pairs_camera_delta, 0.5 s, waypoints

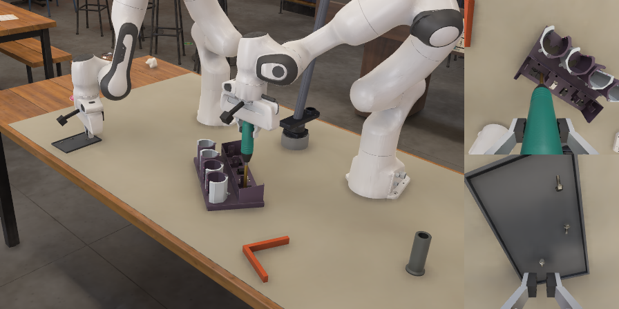R -514 -78 1971, -5 89 46, -51 -42 75, 11. L 47 -69 1584, -5 89 45, -71 -34 61, 36. Camera 888, 4 -89 -46

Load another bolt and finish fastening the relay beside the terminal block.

R: position x=+4 y=-1 z=+3 rotation rx=+0.0 ry=+0.1 rz=-0.1 | L: position x=+0 y=+1 z=+1 rotation rx=-0.1 ry=+0.1 rz=+0.1 grip=-10
